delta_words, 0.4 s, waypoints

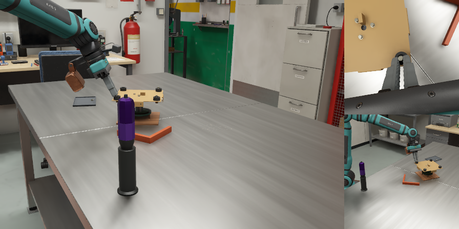R -200 278 1172, 44 90 3, 7 0 -100, 8. Base. Camera 398, 1 29 96, 100 -2 0

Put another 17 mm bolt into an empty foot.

R up 1 tipaway 0 open 15 B500500500
